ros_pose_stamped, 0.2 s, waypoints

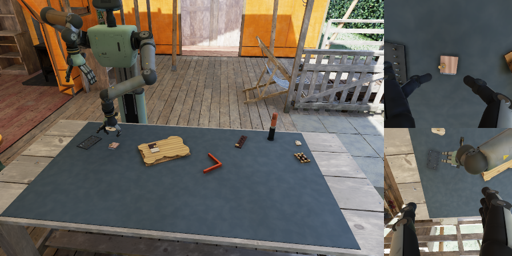R 573 -15 514, 0 0 -100, 0 100 0, 126, tips 0 -75 145, 23 74 147, 0 74 147, -23 74 147. L 465 54 89, -2 -4 -100, 22 97 -4, 60, tips 0 39 136, 23 -102 130, 0 -38 138, -23 -102 129. Base. Camera 1810 735 987, -85 -9 -52, -10 99 0
right_pose: {position: {x: 0.5730, y: -0.0153, z: 0.5136}, orientation: {x: 0.000, y: -1.000, z: 0.002, w: 0.001}}
right_gripper: {position: 0.1261}
right_thumb: {thumb_x: 0.0000, thumb_y: -0.0753, thumb_z: 0.1451}
right_index: {index_x: 0.0230, index_y: 0.0737, index_z: 0.1467}
right_middle: {middle_x: 0.0000, middle_y: 0.0737, middle_z: 0.1467}
right_ring: {ring_x: -0.0230, ring_y: 0.0737, ring_z: 0.1467}
left_pose: {position: {x: 0.4654, y: 0.0542, z: 0.0891}, orientation: {x: -0.110, y: -0.994, z: 0.020, w: 0.010}}
left_gripper: {position: 0.0595}
left_thumb: {thumb_x: 0.0000, thumb_y: 0.0392, thumb_z: 0.1361}
left_index: {index_x: 0.0230, index_y: -0.1022, index_z: 0.1295}
left_middle: {middle_x: 0.0000, middle_y: -0.0381, middle_z: 0.1376}
left_ring: {ring_x: -0.0230, ring_y: -0.1023, ring_z: 0.1290}
base: {forward: 0.0000, left: 0.0000, turn_left: 0.000}

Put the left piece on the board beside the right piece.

right_pose: {position: {x: 0.5730, y: -0.0153, z: 0.5135}, orientation: {x: 0.000, y: -1.000, z: 0.002, w: 0.001}}
right_index: {index_x: 0.0230, index_y: 0.0736, index_z: 0.1468}
right_middle: {middle_x: 0.0000, middle_y: 0.0736, middle_z: 0.1468}
right_ring: {ring_x: -0.0230, ring_y: 0.0736, ring_z: 0.1468}
left_pose: {position: {x: 0.4655, y: 0.0544, z: 0.0772}, orientation: {x: -0.110, y: -0.994, z: 0.020, w: 0.010}}
left_thumb: {thumb_x: 0.0000, thumb_y: 0.0393, thumb_z: 0.1361}
left_index: {index_x: 0.0230, index_y: -0.1025, index_z: 0.1293}
left_middle: {middle_x: 0.0000, middle_y: -0.0380, middle_z: 0.1377}
left_ring: {ring_x: -0.0230, ring_y: -0.1023, ring_z: 0.1292}
base: {forward: 0.0000, left: -0.0001, turn_left: 0.000}
